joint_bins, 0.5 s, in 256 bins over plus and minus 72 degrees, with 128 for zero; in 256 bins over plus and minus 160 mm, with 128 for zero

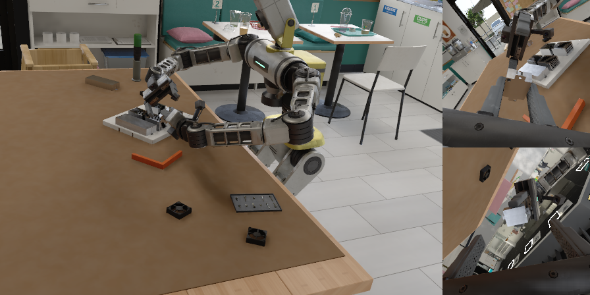R joints 65 37 -74 95 -37 30 -28, 488 40 214, 12 98 -12, -70 18 70, 99. L joints 78 58 -94 90 -3 49 -148, 490 123 201, 12 -99 -12, -71 0 -71, 33. Torso joints 341. Base. Camera 938 1499 818, -38 -81 -44, -92 38 11

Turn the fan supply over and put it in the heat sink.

129 117 124 122 125 124 129 182 128 128 128 128 128 128 128 54 128 128 128 128
